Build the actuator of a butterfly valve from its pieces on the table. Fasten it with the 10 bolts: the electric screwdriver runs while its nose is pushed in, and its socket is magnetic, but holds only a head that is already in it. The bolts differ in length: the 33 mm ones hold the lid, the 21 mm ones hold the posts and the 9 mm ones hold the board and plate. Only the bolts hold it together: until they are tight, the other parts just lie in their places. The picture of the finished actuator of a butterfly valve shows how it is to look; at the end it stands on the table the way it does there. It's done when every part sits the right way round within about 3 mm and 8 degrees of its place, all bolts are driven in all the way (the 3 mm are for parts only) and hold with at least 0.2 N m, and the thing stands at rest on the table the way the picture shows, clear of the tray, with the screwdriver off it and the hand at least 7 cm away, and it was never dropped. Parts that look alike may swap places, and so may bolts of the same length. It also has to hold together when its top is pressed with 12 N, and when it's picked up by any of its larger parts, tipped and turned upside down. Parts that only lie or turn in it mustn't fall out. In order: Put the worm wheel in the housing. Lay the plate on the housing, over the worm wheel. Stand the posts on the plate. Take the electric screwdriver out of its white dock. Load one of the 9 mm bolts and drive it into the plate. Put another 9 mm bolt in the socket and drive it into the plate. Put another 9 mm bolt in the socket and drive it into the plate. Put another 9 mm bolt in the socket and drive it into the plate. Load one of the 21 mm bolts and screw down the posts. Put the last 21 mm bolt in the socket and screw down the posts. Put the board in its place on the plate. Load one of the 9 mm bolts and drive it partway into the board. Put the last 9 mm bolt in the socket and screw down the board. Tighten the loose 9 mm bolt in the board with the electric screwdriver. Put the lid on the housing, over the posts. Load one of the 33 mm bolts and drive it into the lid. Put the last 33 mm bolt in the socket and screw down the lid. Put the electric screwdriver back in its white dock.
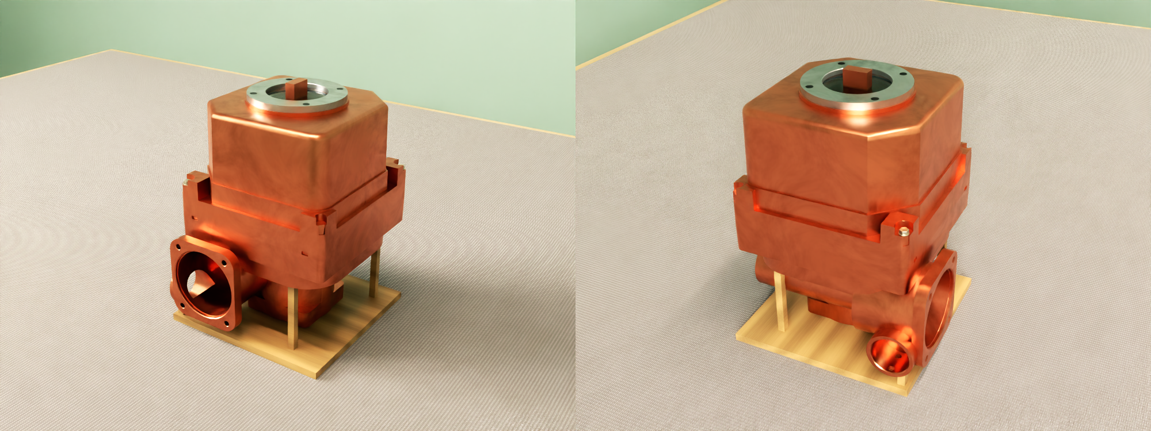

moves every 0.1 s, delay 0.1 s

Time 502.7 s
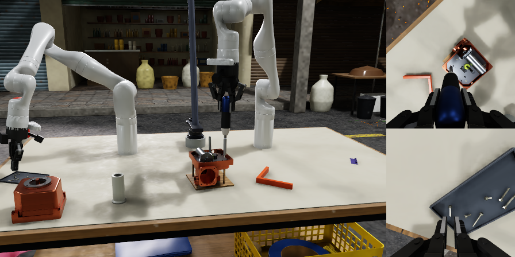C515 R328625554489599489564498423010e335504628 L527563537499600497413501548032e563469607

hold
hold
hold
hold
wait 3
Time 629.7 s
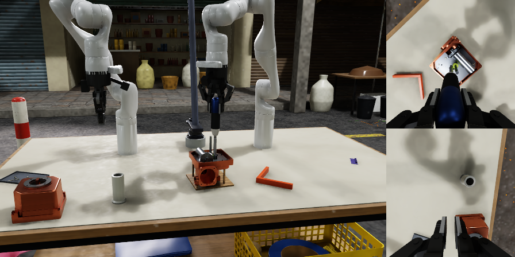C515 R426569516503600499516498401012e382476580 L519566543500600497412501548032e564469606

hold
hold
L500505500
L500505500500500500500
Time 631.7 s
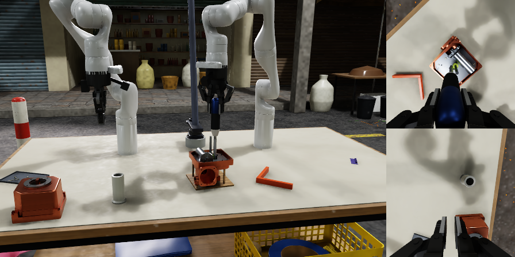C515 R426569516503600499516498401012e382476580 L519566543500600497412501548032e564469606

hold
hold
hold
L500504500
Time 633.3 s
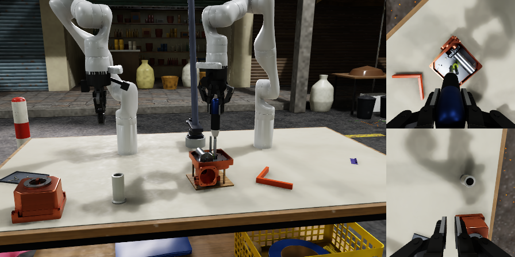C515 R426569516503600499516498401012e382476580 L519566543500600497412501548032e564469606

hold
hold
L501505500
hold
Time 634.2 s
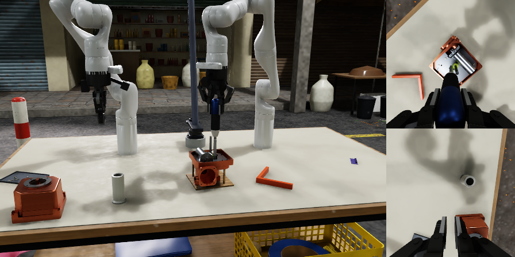C515 R426569516503600499516498401012e382476580 L519567543500600497412501548032e564469606

hold
hold
L501505500
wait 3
L501505501
hold
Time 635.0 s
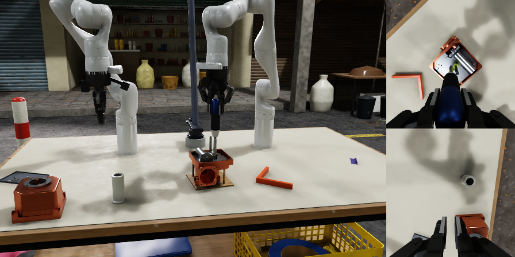C515 R426569516503600499516498401012e382476580 L519567543499600497412501548032e564469606

hold
L500505500
hold
hold
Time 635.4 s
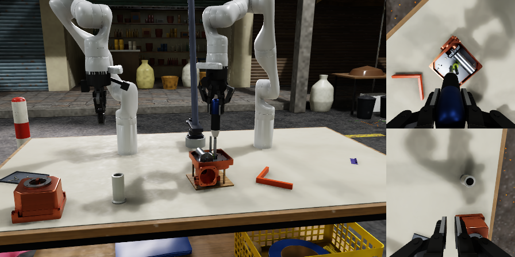C515 R426569516503600499516498401012e382476580 L519567543499600497412501548032e564469606

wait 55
R500500500500501500504 L501503500
R501500500500503500500 L501497500
R503499500500505499500 L501487500
R505498501501510498500 L501475500
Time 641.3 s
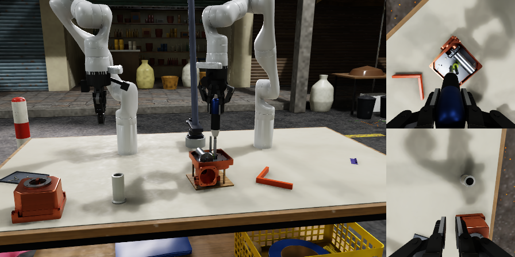C515 R426569516503600499513498401016e383476580 L519566543499600497412501548032e564469606

R507497502501515497505 L501462500
R510496503502521496500 L500461500
R512495503502525496505 L498466499500498501500
R513495503502526495500 L490474495500494505500
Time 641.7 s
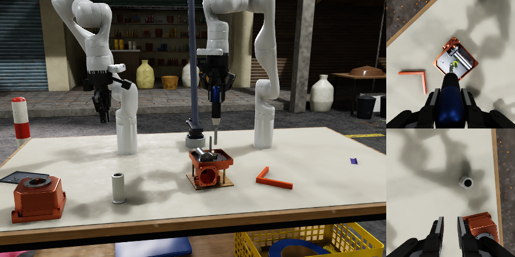C515 R430568517508600499488500401026e385474582 L519552543499600497412501547032e565468608

R514495503503527495506 L481486491500489510500
R513495503504528495500 L471501486500485515500
R514495503504527495505e505496505 L465510483501482518500
R513495503505527495500 L463514484502480520500
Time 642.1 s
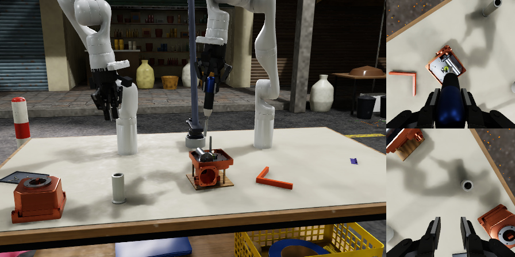C515 R436566517514599500450507414036e389471584 L510548539484599496406486531032e566469606

R513495503505527495506 L464514484503479521500
R513495503506527495500 L464513484504480521500
R513496504507527496505 L467514484505483519500
R513496503507527496500 L472512486505486516500
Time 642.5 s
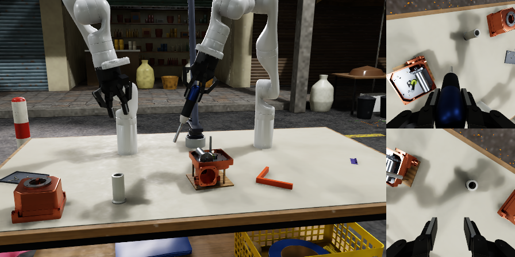C515 R441564518521598501421517442046e392469586 L494555532458590493409458502032e568470602

R514496503507527496504 L479508489504488513500
R513496502508527496500 L485503493502492510500
R514495502508526496500 L492501496501495506500
R514495503509526496500e503498502 L497500498
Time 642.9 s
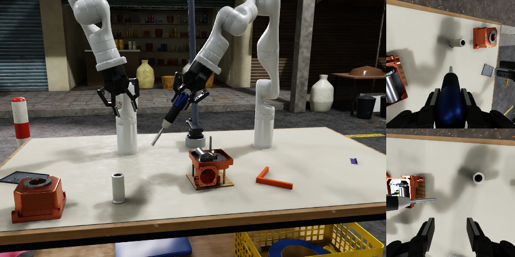C515 R447562518527596502406527480049e396468587 L486558528445583490418444487032e569472599

R513495504510526496500
R513494503510526496500
R513494502511526496504
R514495503511525496500
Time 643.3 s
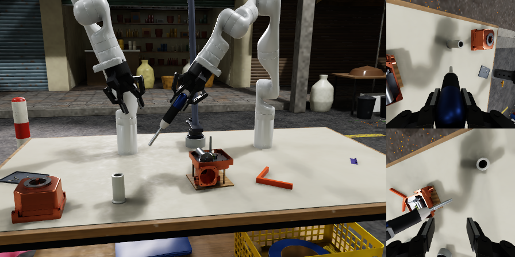C515 R452560519533594504408532521049e398467588 L486559528444582490419443486032e569472599

R513496503512525496500
R513495503512525496497
R512495503513525497500
R513495503513524497500
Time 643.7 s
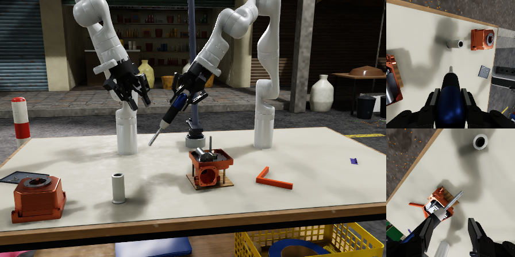C515 R457558520540591506425529559050e401466589 L486559528444582490419443486032e569472599

R514496503514524497500
R514496503514524497500
R513495503514524497500
R512495503514523497500
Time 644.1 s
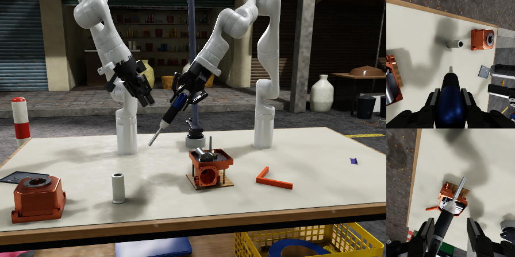C515 R462557521547588509452517586050e404465590 L486558528444582490419443486032e569472599

R512497503514521497500e500500500
R513501503512517498500
R512505503508512498500
R511509502504506499500
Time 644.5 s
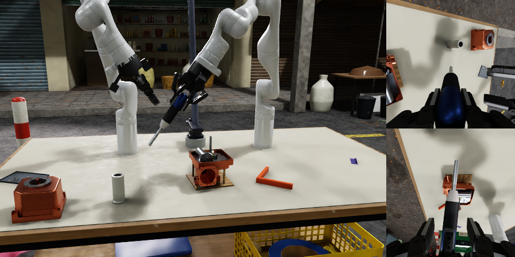C515 R467556523553584511479500598050e405465589 L486558528444582490419443486032e569472599

R509510501
R505507501
hold
hold
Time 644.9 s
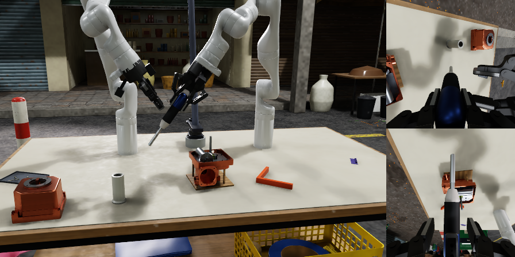C515 R470560523554584511483498598050e405465588 L486558528444582490419443486032e569472599

hold
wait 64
R503503501501501500500
R506507502
R510512504501501500500
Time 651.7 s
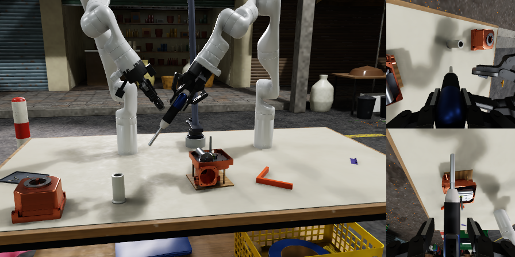C515 R471561523554584511483498599050e405466588 L486558528444582490419443486032e569472599

R511514504
R513516504
R511516502500500500500
R509513502
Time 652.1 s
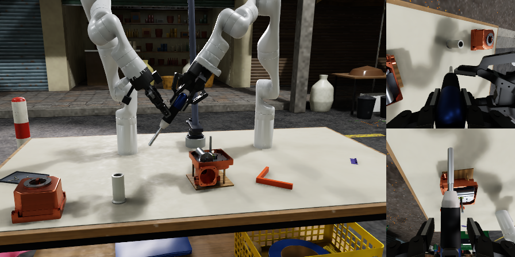C515 R476568525554584511484497599050e406467585 L486558528444582490419443486032e569472599

R506508501
hold
hold
R499500500500500500460
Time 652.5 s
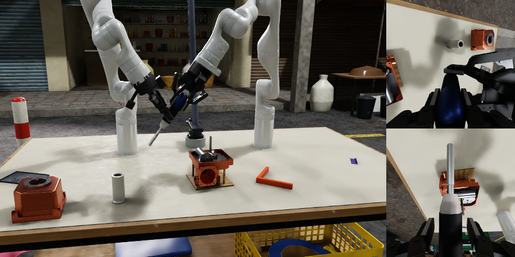C515 R478570525554584511484497599050e407467583 L486558528444582490419443486032e569472599

R500500500500500500460
R500500500500500500460
hold
R500500500500500500468
hold
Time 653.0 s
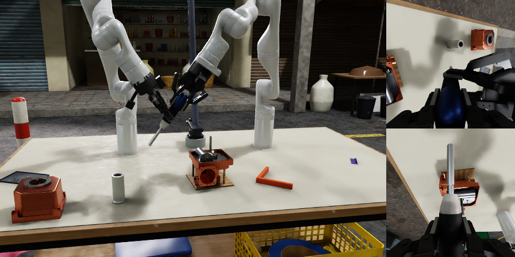C515 R478570525554583511484497599032e407467583 L486558528444582490419443486032e569472599

hold
hold
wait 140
L500500500500500500518
hold
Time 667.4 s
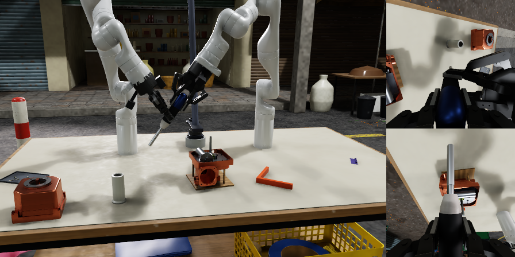C515 R478570525554583511484497599032e407467583 L486558528444582490419443486032e570472599

hold
hold
L501499500
L504495501
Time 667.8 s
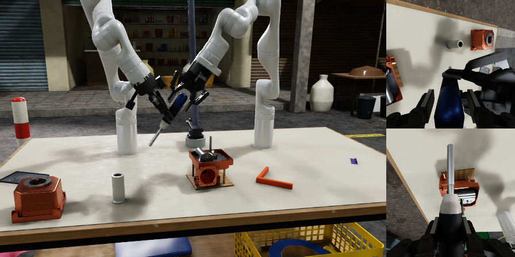C515 R478570525554584512484497599032e407467583 L486558528444582490419443486050e569472600

L509488502
L516478503
L521472504
L524471505
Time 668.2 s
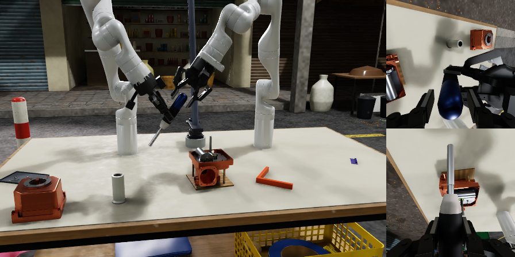C515 R478570525554584511484497599032e407467583 L489553529444582490419443486050e572470602

L528480508502499499504
L538497511504496498500
R498499500500500499500 L546513516505494497500
R494497500500500497500 L548522518506493496500
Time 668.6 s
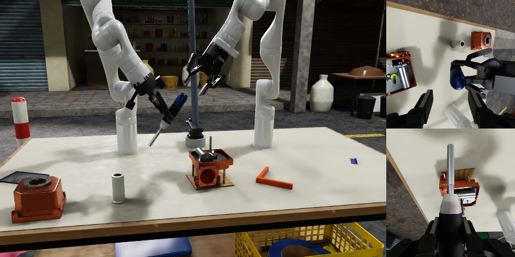C515 R478570525554584511484497599032e407467583 L502545532445583490419444482054e577466609

R486495501501500494500 L547521519505493496500
R474491502502500490500 L548521519505493496500
R463488503502501485500 L549521518505493496500
R455486503503501481500e454512501 L550521516506493495500
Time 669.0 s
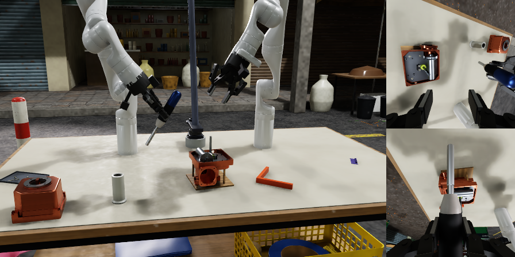C515 R472568526560579512484497599032e402467585 L522554540450586491419450470054e583462618

R451485503503500480500 L549521516506493495500
R449485503503499479500 L548521518505493496500
R450485503504500479500 L546521519505493496505
R453488502504500481500 L547520518504493495500
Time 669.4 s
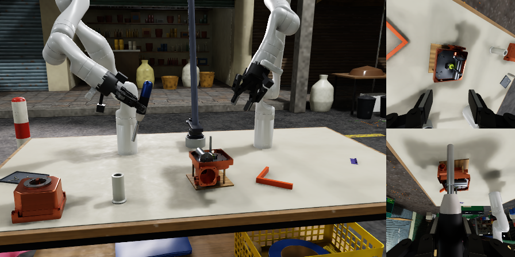C515 R452562527580559513484499599032e382473586 L543563547457590492420458458054e586461624

R461491501503500484500e457528494 L548520517504493495503
R474494501502499489500 L549522517504492495500
R486496501501499493500 L549522518504492496500
R495497501 L549522519504492496500
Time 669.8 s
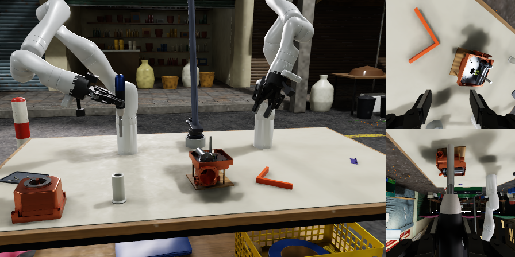C515 R436558528591539515484499599032e366484584 L563572554463593493423465447057e589460627

L549523520504492495500
L548522520504493495504
L548520519504493495500
L549519517503492495500
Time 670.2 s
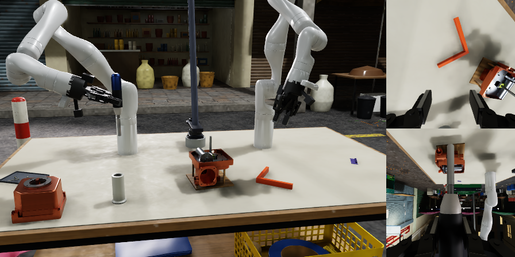C515 R434558528592536515484500599032e364485584 L584581562469595494427473437057e591460627

L549520518503492495500
L550521518503492495497
L550523518503492495500
L550523518503492495500
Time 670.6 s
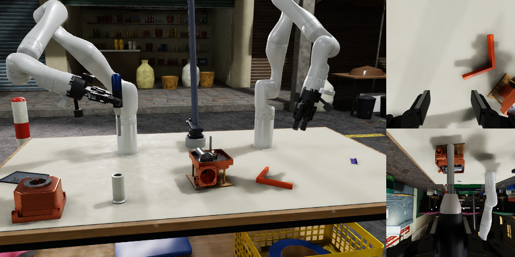C515 R435558528592537515484500599032e364485584 L607591570477597496435481427058e597462622

L548524518503492495500
L547523518502491495500
L547522519502491495500
L548521519502492495500
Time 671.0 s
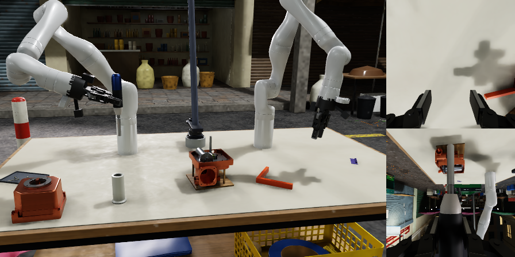C515 R435558528592537515484499599032e364485584 L628601578484599497444488418058e605465616

L549521518502492495500
L550521517502492495500
L550520517502492495500
L549520517501492495500
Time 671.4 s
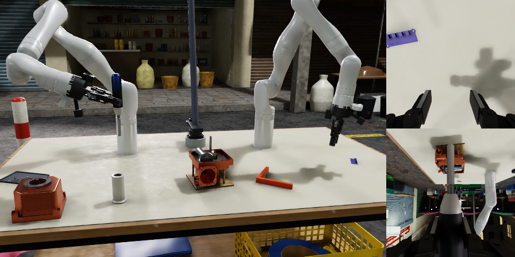C515 R435558528592537515484499599032e364485584 L649610585490600498453494412058e616471609

L547521518501491495500
L545520517501492495500
L539517514501493495500
L529512510501495496500
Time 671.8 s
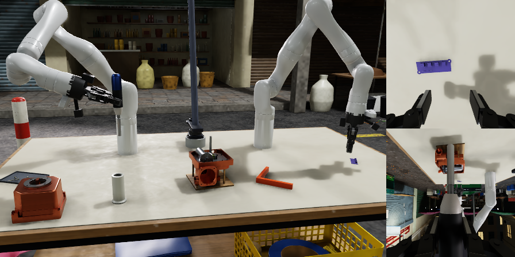C515 R435558528592537515484499599032e364485584 L666618592496600499462498407058e626476606

L516507506
L507502502500499499500
L502501501
hold
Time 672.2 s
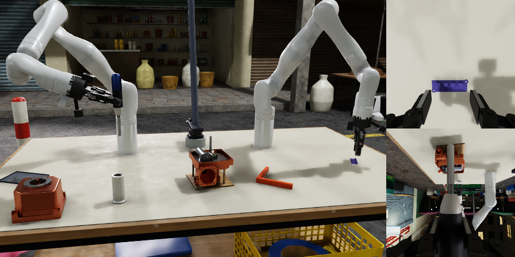C515 R435558528592537515484499599032e364485584 L675621594499600500467500406058e631479605

hold
hold
hold
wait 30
L499504501500500499500
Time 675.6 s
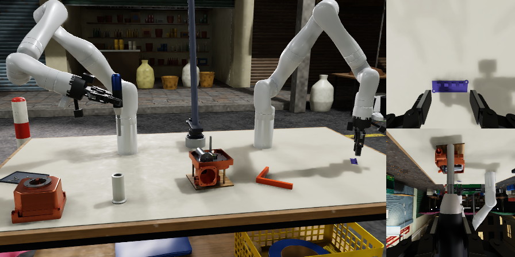C515 R435558528592537515484499599032e364485584 L675622595500600500467500406058e631479605

L498509502
L498514502
L500515502500500499500
L500514501
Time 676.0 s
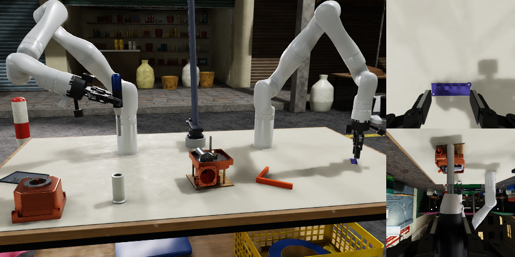C515 R435558528592537515484499599032e364485584 L675626595501600500467500406058e633480604

L499511500
hold
L500501500
hold
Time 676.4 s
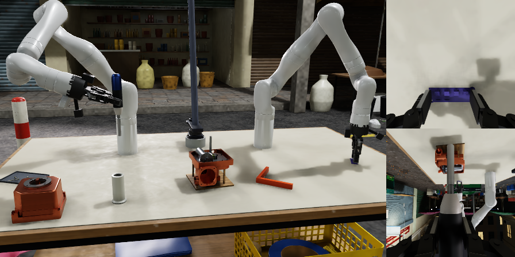C515 R435558528592537515484499599032e364485584 L674630595501600500467500406058e635483603

L500500500500500500480
hold
hold
hold
hold
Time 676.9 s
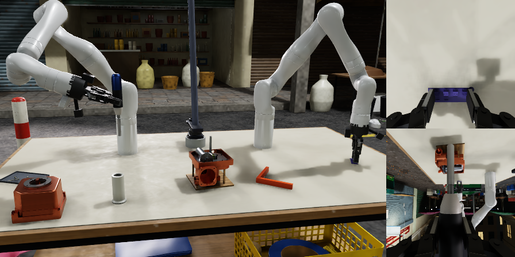C515 R435558528592537515484499599032e364485584 L674630595501600500467500406048e635483603

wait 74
L500499500
L500495500
L500488499
L493479497500504500500
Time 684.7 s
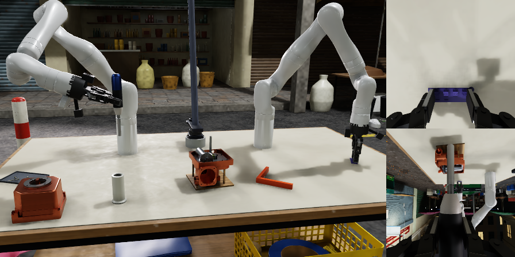C515 R435558528592537515484499599032e364485584 L674628596501600500467500406048e634481604

L484474494500508501500
L473478491500512500500
L465487489501516500500
L461493488501519500500
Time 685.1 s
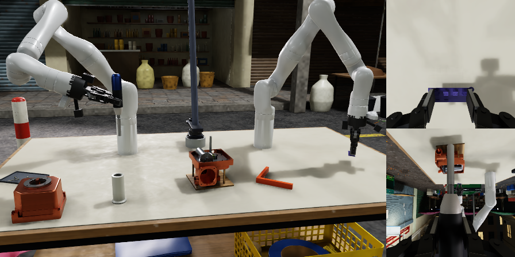C515 R435558528592537516484499599032e364485584 L668619593501600499457500410048e626475607

L461494487500519500500
L461494487500519501500
L461494487500519501500
L462493487500519500500
